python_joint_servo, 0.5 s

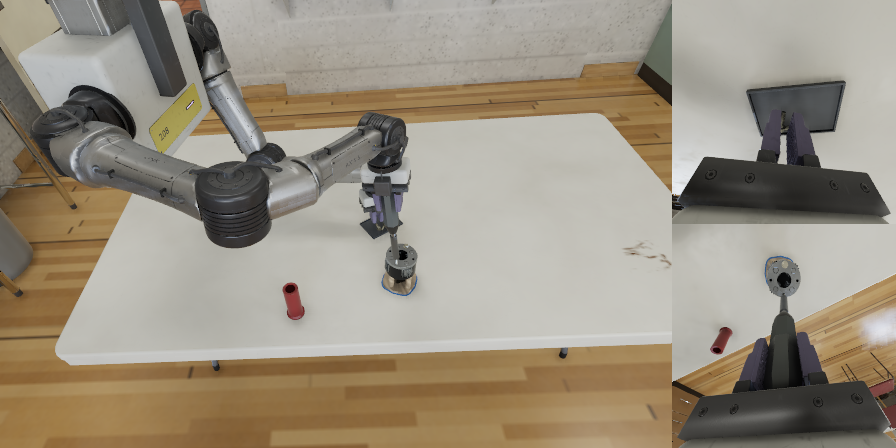R joints 90 21 -98 84 84 -80 -24, 595 -67 324, 13 -1 -99, 99 -2 13, 32. L joints 22 -13 6 75 -14 -96 116, 531 164 43, 0 0 -100, 88 48 0, 11. Torso joints 444. Base. Camera 669 -725 940, -20 67 -72, 97 23 -6
right.servo_j([1.576, 0.364, -1.710, 1.470, 1.469, -1.392, -0.425])
right.gripper.move(0.032)
left.servo_j([0.382, -0.221, 0.111, 1.310, -0.246, -1.672, 2.021])
left.gripper.move(0.011)
torso.move(0.444)
base.move(0.000, 0.000, 0.000)

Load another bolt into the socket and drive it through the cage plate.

right.servo_j([1.589, 0.377, -1.727, 1.506, 1.468, -1.376, -0.399])
right.gripper.move(0.010)
left.servo_j([0.382, -0.220, 0.107, 1.320, -0.245, -1.683, 2.021])
left.gripper.move(0.012)
torso.move(0.440)
